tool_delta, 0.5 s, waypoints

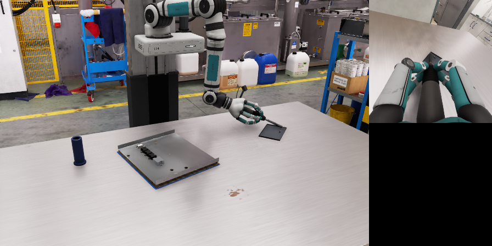R 357 596 1427, 92 36 -16, -33 51 -79, 21, tips 0 -21 146, 20 -4 145, 11 14 146, -9 14 145, -18 -5 146. Base. Camera 650, 0 40 91, 100 0 0

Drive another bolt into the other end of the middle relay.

R502502507500499481502t504533476i458497472m476467464r522469466l541514457 B500500500
